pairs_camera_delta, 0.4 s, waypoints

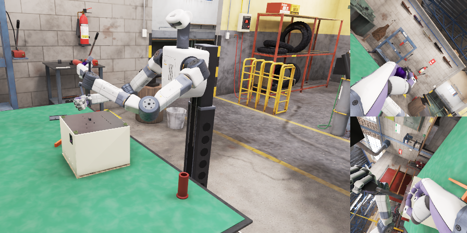R -482 -96 1537, 75 -5 -66, -63 29 -72, 0, tips 18 40 105, 19 52 108, 7 43 68, -10 41 61, -21 40 55. L -462 -284 1543, 24 -38 89, 96 23 -16, 0, tips 35 -63 103, 20 -37 69, 6 -36 69, -9 -32 65, -22 -30 62. Base. Camera 655, 5 -94 -32

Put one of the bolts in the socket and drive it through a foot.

R: position x=+1 y=+1 z=+0 rotation rx=+0.1 ry=+0.0 rz=+0.0 thumb thumb_x=+1 thumb_y=+2 thumb_z=-1 index index_x=+0 index_y=-2 index_z=-1 middle middle_x=+0 middle_y=+0 middle_z=+0 ring ring_x=+0 ring_y=+0 ring_z=+0 little little_x=+0 little_y=+0 little_z=+1 | L: position x=+0 y=-1 z=+0 rotation rx=-0.2 ry=+0.0 rz=+0.1 thumb thumb_x=-2 thumb_y=-2 thumb_z=-1 index index_x=+2 index_y=-8 index_z=-10 middle middle_x=+0 middle_y=-9 middle_z=-12 ring ring_x=+0 ring_y=-11 ring_z=-14 little little_x=-1 little_y=-10 little_z=-16 | base forward=+0 left=+0 turn_left=+0.0
